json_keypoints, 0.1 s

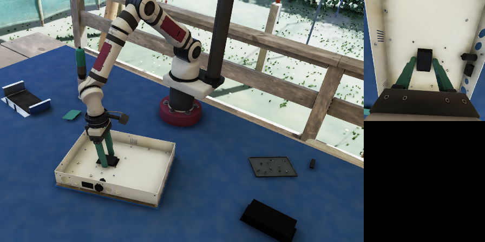R 398 -23 31, -6 15 -99, 93 37 0, 46. Camera 969 546 768, -71 -39 -58, -54 84 9
{"arm": {"points": [405.7, -41.2, 149.0, 367.3, -34.8, 30.7, 429.1, -10.4, 30.6]}}

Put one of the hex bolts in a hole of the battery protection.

{"arm": {"points": [406.6, -41.6, 159.0, 368.2, -35.2, 40.7, 430.0, -10.8, 40.7]}}
